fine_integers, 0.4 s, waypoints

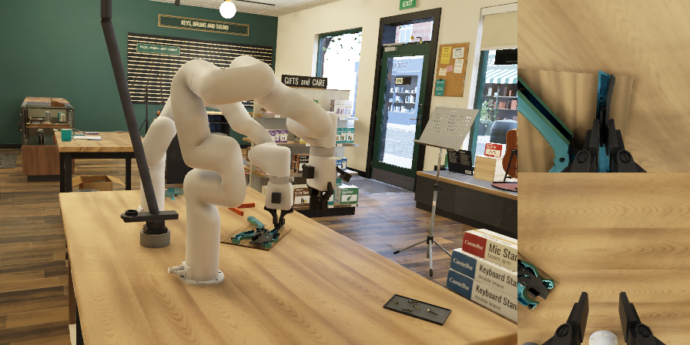R 428 -331 960, 0 0 -100, 0 -100 0, 40. L 471 9 811, 6 4 -100, 76 -64 2, 11. Camera -349 -1552 1293, 42 89 -17, 91 -41 6
42784,-33139,96039,-31406,-8,-38,4010,47116,907,81087,-28338,-13194,-1057,1077

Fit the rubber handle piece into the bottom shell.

42774,-33161,96041,-31408,0,-38,4010,46935,1047,80698,-28287,-13314,-888,741
